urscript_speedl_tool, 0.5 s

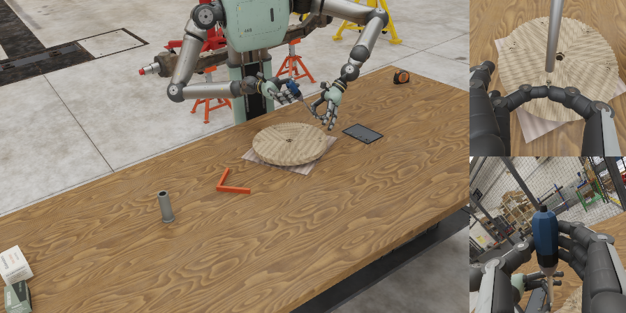R 142 764 1643, 70 -14 -70, -56 49 -67, 25, tips 0 -23 145, 23 19 147, 0 19 146, -23 19 146. L 233 921 1690, -67 63 -39, -50 -1 87, 0, tips 0 9 128, 23 -78 145, 0 -6 131, -23 -78 145. Base. Camera 1801, -6 53 84, 99 11 0

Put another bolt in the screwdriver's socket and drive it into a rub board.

speedl(in_tool([0.000, 0.000, 0.000, 0.00, 0.00, 0.00]), a=5) # right
rq_move(235) # right
set_thumb([0.000, 0.000, 0.000]) # right
set_index([0.000, 0.004, 0.000]) # right
set_middle([0.000, 0.000, 0.000]) # right
set_ring([0.000, 0.000, 0.000]) # right
speedl(in_tool([0.016, -0.002, -0.001, 0.00, 0.00, 0.00]), a=5) # left
rq_move(255) # left
set_thumb([0.000, 0.000, 0.000]) # left
set_index([0.000, 0.000, 0.000]) # left
set_middle([0.000, -0.007, 0.007]) # left
set_ring([0.000, 0.000, 0.000]) # left
set_base([0.000, 0.000, 0.000])
